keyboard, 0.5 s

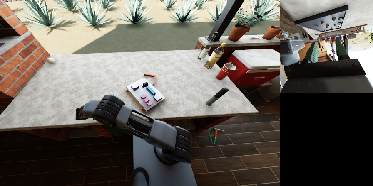R -212 648 299, 77 54 33, -40 1 92, 50. Base. Head -4 54. Camera 716, 0 81 59, 100 0 0

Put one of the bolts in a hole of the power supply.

> a11 f26 s3 i1 e16 l4 x16
